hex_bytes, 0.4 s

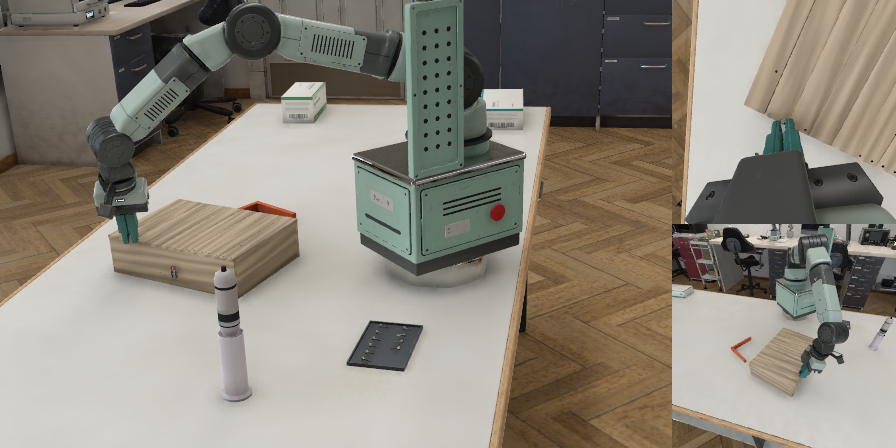R -440 675 1697, -3 95 32, 100 0 9, 6. Camera 772, -2 37 93, 100 5 0

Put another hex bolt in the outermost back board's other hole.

800800800800800800C65
